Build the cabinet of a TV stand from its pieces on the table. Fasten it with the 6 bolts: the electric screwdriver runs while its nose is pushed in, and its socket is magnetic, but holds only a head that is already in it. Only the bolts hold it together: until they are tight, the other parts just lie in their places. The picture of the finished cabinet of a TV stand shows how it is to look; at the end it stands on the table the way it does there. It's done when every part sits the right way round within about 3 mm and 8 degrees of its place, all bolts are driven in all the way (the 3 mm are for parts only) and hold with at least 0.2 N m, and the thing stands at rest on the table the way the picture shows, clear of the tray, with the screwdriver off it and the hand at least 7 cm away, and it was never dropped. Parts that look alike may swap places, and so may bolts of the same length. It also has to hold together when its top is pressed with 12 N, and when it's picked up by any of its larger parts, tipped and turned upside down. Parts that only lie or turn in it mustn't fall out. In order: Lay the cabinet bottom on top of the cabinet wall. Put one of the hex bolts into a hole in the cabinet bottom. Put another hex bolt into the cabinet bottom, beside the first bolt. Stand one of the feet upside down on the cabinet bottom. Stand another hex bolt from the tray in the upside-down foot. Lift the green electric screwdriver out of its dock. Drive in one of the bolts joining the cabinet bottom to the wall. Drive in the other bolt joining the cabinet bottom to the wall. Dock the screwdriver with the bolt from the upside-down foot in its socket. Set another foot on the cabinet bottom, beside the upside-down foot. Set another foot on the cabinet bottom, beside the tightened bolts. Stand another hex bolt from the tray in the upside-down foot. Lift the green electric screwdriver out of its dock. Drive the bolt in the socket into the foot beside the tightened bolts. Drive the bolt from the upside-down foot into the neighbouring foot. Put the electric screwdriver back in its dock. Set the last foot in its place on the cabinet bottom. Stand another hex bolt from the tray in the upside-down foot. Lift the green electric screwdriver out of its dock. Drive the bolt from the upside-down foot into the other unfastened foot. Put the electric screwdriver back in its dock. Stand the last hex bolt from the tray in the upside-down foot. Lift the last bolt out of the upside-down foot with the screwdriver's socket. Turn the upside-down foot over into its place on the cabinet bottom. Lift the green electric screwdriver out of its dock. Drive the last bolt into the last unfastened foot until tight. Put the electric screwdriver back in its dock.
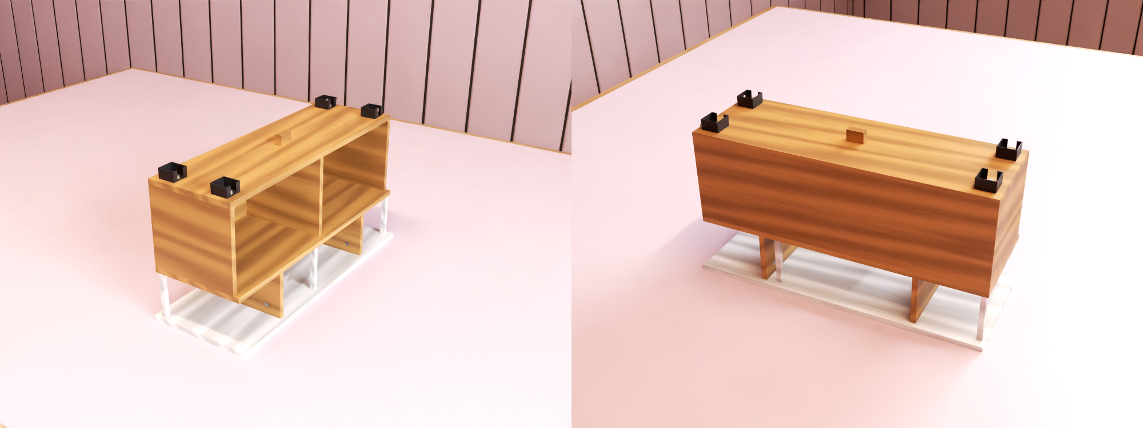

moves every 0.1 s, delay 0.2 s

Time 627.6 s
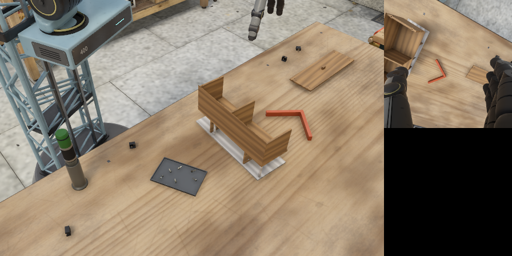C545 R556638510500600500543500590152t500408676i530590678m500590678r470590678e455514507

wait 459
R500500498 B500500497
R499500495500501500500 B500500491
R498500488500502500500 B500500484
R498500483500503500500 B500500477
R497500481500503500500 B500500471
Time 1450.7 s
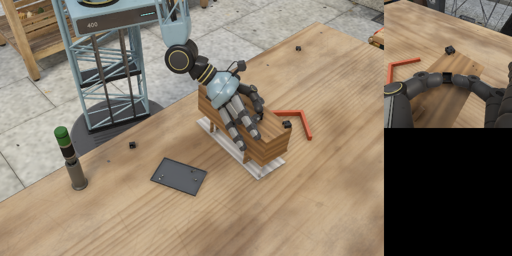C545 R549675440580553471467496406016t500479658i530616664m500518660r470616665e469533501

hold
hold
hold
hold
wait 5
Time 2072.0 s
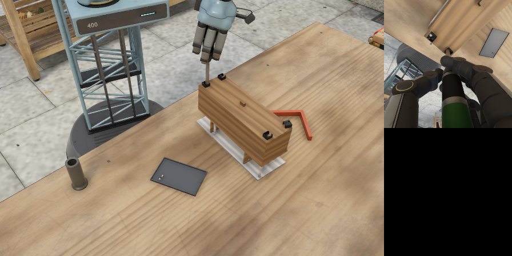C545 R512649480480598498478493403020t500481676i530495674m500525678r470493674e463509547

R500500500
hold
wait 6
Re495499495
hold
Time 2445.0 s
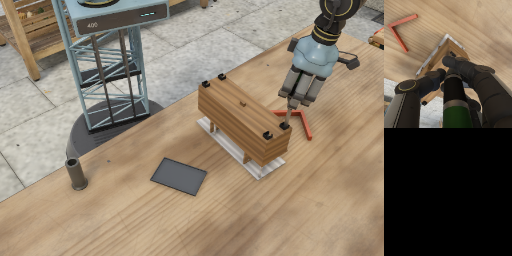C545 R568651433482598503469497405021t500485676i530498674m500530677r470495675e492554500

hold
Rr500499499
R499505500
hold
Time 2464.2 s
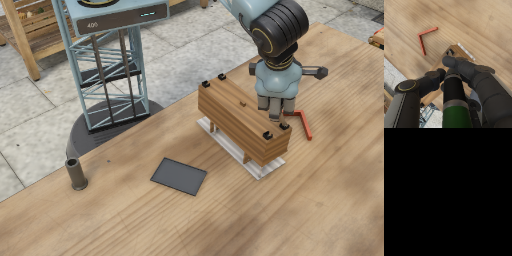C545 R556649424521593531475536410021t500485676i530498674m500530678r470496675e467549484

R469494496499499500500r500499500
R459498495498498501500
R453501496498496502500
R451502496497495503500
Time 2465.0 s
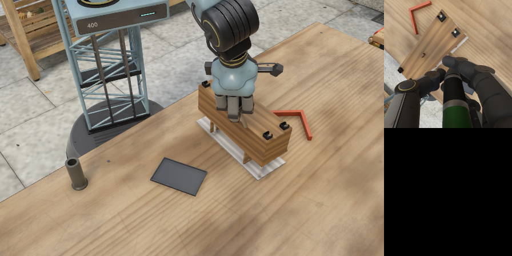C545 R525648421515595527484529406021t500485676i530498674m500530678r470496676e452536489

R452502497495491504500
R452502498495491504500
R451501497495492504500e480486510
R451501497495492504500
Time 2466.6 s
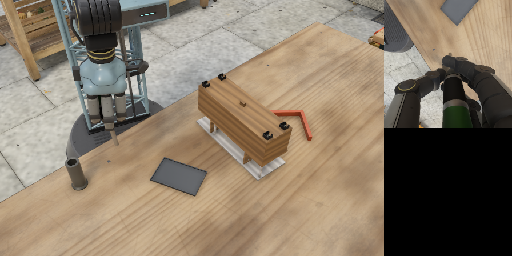C545 R444653416489599499528502404021t500485676i530498674m500529678r470496676e424516506

R452504497496495503500
R456505498498496502500
R461507499e483500498
R475510499499499501500
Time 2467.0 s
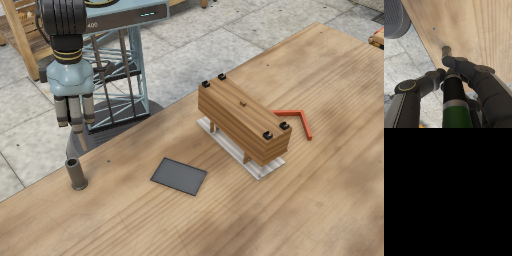C545 R424655415487599493535498406021t500485676i530498674m500529678r470496676e418514508

R488513499
R498514500
R500513500
R500508500
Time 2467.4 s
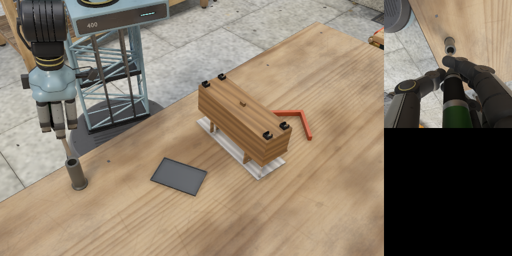C545 R417660414486599493536498407021t500485676i530498674m500529678r470496676e415516506

hold
hold
hold
hold
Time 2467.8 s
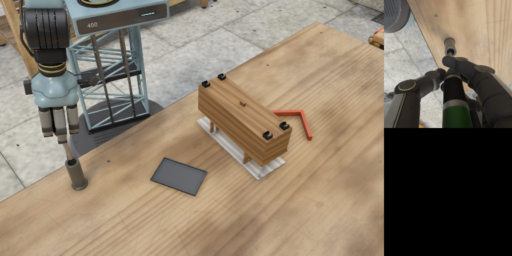C545 R417663414486599493536498407021t500485676i530498674m500529678r470496676e415517504

hold
hold
hold
hold
Rr500499499
hold
hold
hold
Rr500501500
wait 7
R500500500
R499502500500500499500
R499504499
R499505499
R500507499
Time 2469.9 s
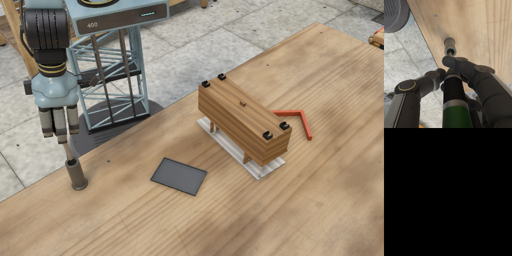C545 R417663414487599493536498407021t500485676i530498674m500529678r470496675e415517504

R500511500
R499518501
R500524501
R500528500
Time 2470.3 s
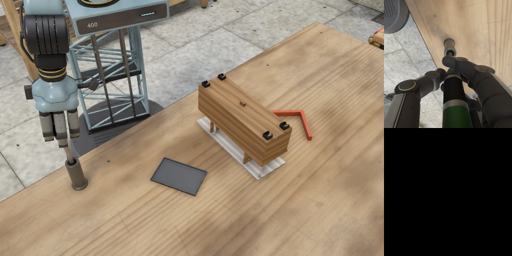C545 R416668414487599493536498407021t500485676i530498674m500529678r470496675e415519500

R501529499
R500527500
R500522501
R500517501
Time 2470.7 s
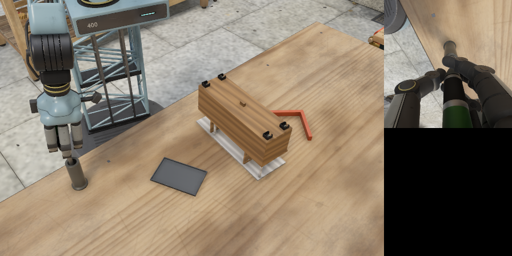C545 R416678414487599493536498407021t500485676i530498674m500529678r470496675e416523495

R500512501r500500501
R500507500
R500502500
hold
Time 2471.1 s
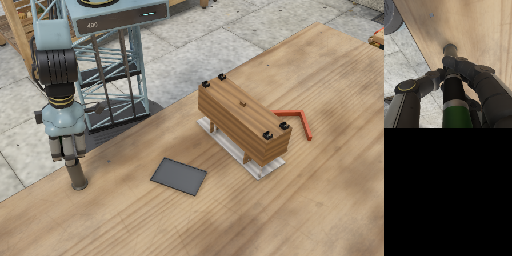C545 R416687414487599493536498407021t500485676i530498674m500529678r470496675e417527490

Rr500499499
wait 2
R500500501t500512495m500482495
Rt500505498m500492498
Rt500499500m500501500
Ri500501500r500501500
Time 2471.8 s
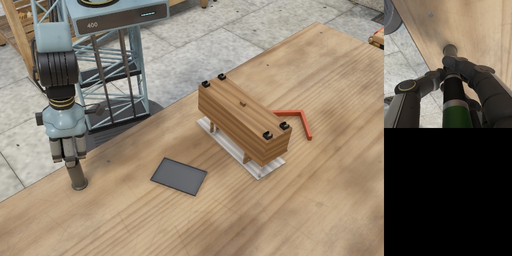C545 R416687414487599493536498407021t500485676i530498674m500530678r470495675e417527490

Rt500499500i500502500r500502501
Rm500500499
Rt500498499i500503500m500501499r500503500
Rt500496499i500508501m500504499r500508500
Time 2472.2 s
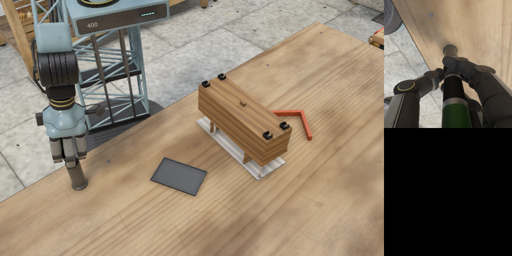C545 R416687414487599493536498407027t500482676i530499674m500532678r470497676e417527490

Rt500496499i500513503m500503500r500513502
Rt500496499i500516503m500503500r500517502
R500500500t500498500i500513502r500516502
Rt500498500i500512502r500513501
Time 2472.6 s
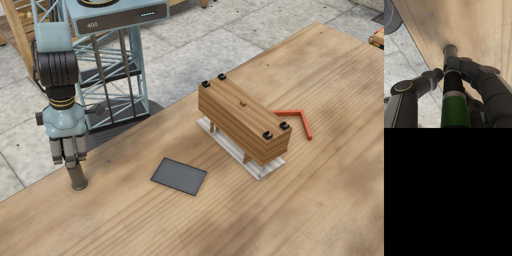C545 R416687414487599492536498407034t500478675i530509676m500536678r470508677e417527490

Rt500497501i500513502m500502501r500510501
R500501499i500512502m500501500
Rt500496500i500509501m500502500r500505500
Rt500497500i500502500m500501500
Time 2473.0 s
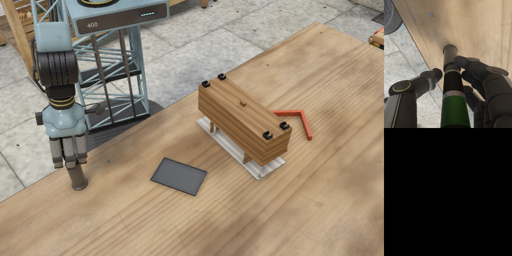C545 R416687414487599493536498407039t500476676i530523678m500538678r470522678e417527490

Rt500496500i500501500r500504500
Rt500495500i500502500m500503500r500505500
Rt500496500i500502500m500501500r500504500
Rt500494500i500505500m500505500r500506500
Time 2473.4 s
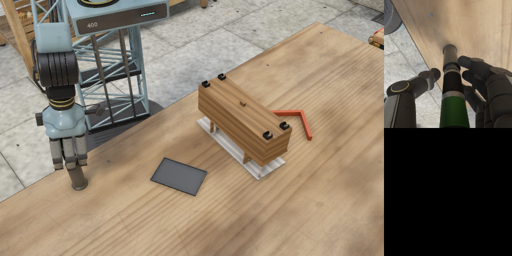C545 R416687413487599493536498407043t500473676i530527678m500539678r470525678e417528489

Rt500494500i500506500m500505500r500506500
Ri500505500m500504500
Ri500502500m500501500r500502500
Rt500495500i500504500m500503500r500504500
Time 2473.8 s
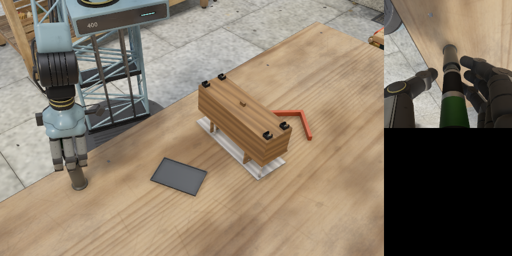C545 R416687413487599493536498407053t500467676i530532678m500543678r470532678e417528489

R500501501t500494500i500505500m500504500r500506500
Rm500503500
Rm500501500
Rm500499500r500501500
R500499500m500498500
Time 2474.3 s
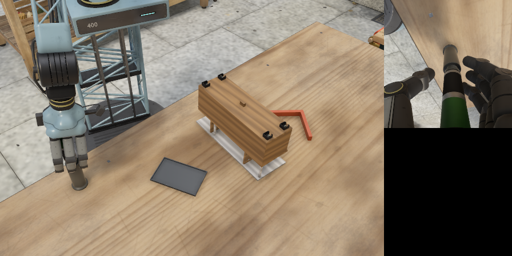C545 R416687414487599493536498407063t500460676i530538678m500547678r470538678e417528489

R500492500m500497500
R500482500m500497500
R499469501m500497500
R499460501m500497500
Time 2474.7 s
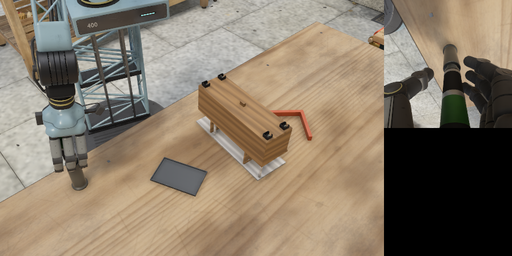C545 R416684414487599492536498407062t500460676i530538678m500545678r470538678e417526491

R499454501m500496500
R500453500
R500457500m500496500
R500464499
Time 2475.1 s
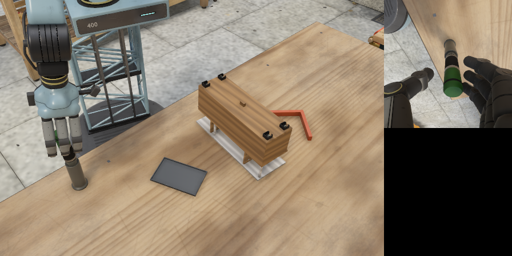C545 R416669414487599492536497407059t500459676i530538678m500542678r470538678e416520499

R500473499
R501481499
R500489499
hold
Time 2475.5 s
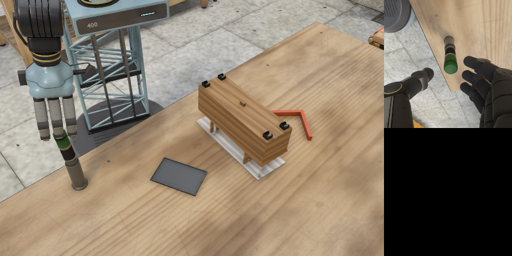C545 R416655414487599492536497407056t500459676i530538678m500539678r470538678e415514508

hold
hold
hold
hold
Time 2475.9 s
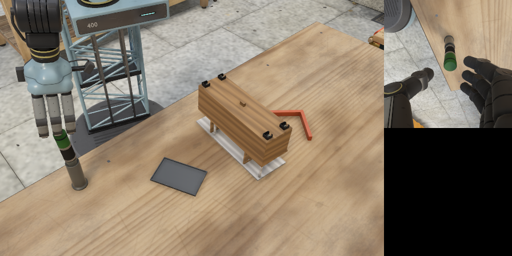C545 R416653414487599493536498407056t500459676i530538678m500539678r470538678e415513509

hold
hold
hold
hold
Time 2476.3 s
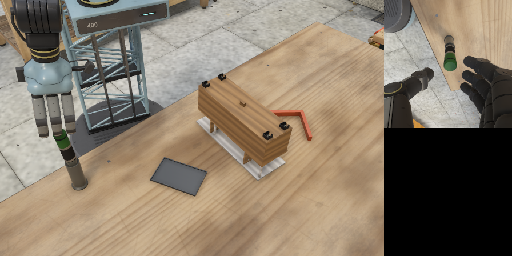C545 R416653414487599493536498407056t500459676i530538678m500539678r470538678e415513509

hold
hold
hold
hold
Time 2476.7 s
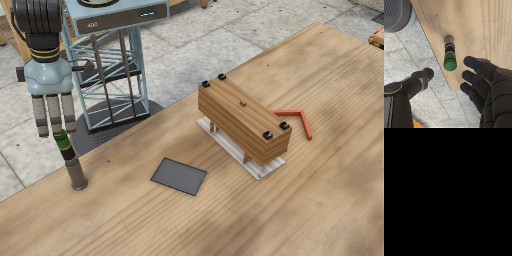C545 R416653414487599493536498407056t500459676i530538678m500539678r470538678e415513509

done
